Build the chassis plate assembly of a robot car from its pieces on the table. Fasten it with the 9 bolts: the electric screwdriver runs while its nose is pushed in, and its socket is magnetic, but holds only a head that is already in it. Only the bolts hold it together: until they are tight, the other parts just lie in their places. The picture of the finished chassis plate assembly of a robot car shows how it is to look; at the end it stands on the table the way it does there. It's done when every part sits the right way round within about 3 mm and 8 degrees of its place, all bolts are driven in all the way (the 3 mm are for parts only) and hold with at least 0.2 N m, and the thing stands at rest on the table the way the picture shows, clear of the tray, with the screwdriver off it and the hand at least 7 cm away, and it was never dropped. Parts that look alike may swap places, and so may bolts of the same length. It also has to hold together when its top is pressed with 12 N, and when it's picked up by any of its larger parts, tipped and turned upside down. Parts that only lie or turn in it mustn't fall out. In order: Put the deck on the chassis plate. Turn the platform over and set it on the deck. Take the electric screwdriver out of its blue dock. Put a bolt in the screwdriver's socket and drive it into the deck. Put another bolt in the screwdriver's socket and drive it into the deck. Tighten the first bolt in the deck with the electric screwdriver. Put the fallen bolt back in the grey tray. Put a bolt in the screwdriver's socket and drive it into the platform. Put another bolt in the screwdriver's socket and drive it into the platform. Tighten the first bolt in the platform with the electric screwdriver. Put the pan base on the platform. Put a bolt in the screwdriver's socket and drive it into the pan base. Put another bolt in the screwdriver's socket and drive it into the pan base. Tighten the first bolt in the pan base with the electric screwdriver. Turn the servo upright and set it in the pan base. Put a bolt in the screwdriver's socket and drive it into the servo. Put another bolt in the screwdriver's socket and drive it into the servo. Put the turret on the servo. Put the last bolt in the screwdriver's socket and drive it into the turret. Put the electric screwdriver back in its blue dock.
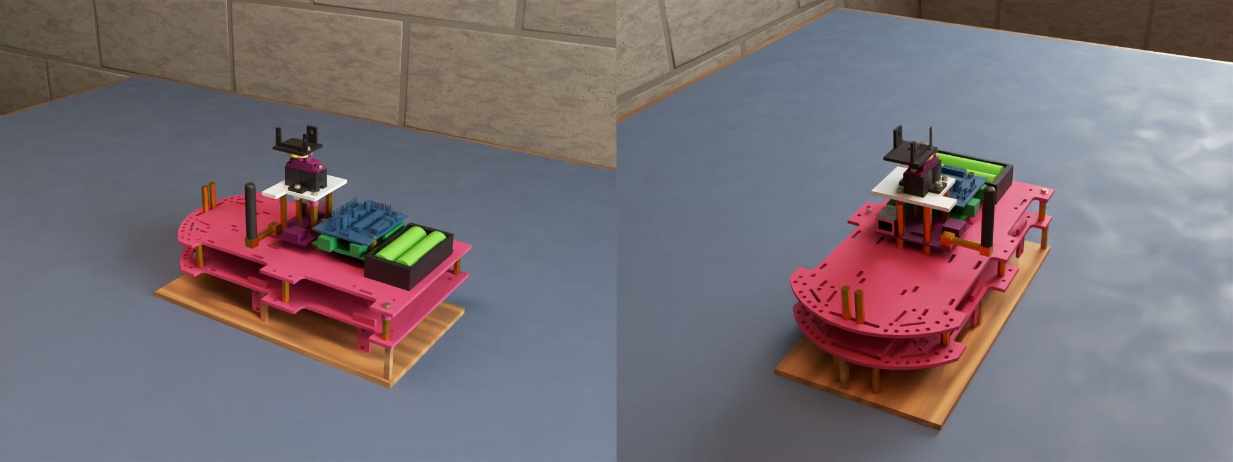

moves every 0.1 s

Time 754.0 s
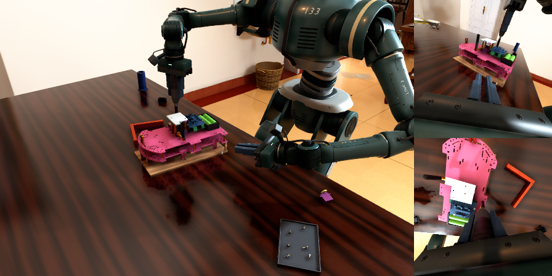C531 R476612510500600500414500552031e475565586 L525634460418523552553501585009e644610441

hold
hold
hold
hold
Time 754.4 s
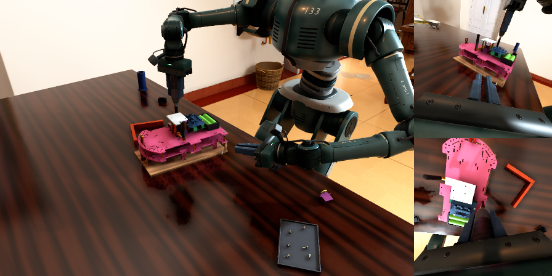C531 R476612510500600500414500552031e475565586 L525634460418523552553501585009e644610441

hold
hold
Re501507498
R500500501
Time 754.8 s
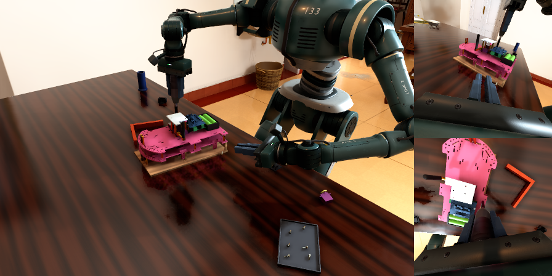C531 R476612510500600500414500552031e475566586 L525634460418523552553501585009e644610441

hold
hold
hold
hold
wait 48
